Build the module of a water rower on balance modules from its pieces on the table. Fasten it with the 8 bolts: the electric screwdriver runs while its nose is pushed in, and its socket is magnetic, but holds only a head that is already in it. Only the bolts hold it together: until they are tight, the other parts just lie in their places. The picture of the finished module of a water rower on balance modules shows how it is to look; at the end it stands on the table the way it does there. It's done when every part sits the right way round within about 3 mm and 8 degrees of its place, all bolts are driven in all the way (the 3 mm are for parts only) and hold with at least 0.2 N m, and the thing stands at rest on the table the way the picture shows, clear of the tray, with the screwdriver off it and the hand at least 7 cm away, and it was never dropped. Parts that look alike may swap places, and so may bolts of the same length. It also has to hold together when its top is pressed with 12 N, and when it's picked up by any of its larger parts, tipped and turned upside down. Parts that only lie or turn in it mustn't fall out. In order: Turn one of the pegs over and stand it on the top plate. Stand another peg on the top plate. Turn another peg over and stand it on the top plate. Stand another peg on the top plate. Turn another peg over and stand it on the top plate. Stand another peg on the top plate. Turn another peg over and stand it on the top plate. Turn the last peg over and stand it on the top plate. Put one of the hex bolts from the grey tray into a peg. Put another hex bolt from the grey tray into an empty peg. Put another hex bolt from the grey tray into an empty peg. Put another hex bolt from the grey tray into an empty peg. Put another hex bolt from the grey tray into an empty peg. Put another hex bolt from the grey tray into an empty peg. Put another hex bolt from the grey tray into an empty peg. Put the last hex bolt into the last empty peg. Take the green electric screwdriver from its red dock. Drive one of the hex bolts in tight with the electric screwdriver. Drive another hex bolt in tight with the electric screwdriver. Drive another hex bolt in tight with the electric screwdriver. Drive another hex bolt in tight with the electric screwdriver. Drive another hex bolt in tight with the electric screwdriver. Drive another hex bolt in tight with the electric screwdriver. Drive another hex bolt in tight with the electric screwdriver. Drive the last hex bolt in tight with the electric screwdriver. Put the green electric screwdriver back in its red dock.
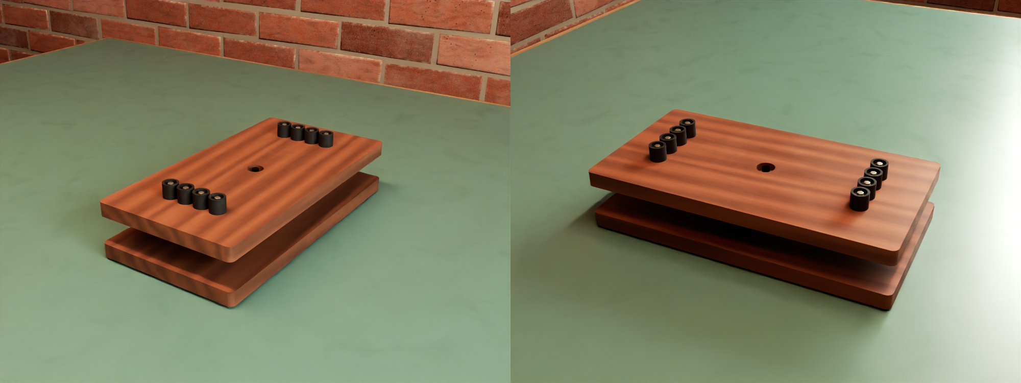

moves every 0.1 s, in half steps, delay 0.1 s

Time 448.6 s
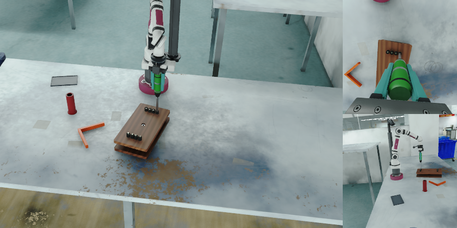C538 R492749609502600499597498476034

hold
hold
R500508500
hold
hold
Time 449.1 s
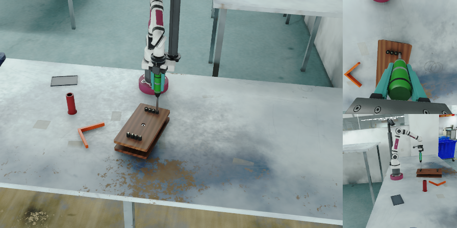C538 R492749609502600499597498476034

R500508500
hold
R500508500
hold
R500508500
